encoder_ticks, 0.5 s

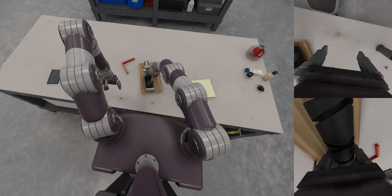R joints -25 84 16 43 31 19 -16, 573 93 50, 23 30 -93, -27 93 24, 66. L joints 23 40 29 100 0 10 -23, 382 322 152, -1 -1 -100, 0 100 -1, 94. Torso joints 830. Base. Camera 5 12 922, 39 6 -92, 16 -99 0
1765,2998,2227,2537,2397,2269,1865,66,2306,2505,2383,3189,2050,2163,1788,94,830,0,0,2048

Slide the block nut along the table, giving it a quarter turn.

1801,2906,2353,2528,2503,2349,1498,54,2306,2505,2384,3190,2048,2160,1789,94,831,0,0,2048
